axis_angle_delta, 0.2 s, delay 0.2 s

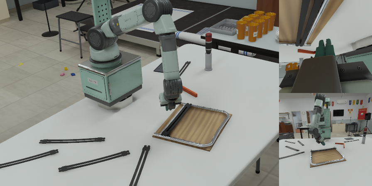R 352 20 71, -45 39 -80, -66 -75 1, 6. Camera 1361 -1194 1006, -62 63 -47, 74 67 -8

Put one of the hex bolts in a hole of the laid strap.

position: 4.3 -8.5 -0.5; rotation: -0.01 -0.02 -1.00 18.0; gripper: 0.3
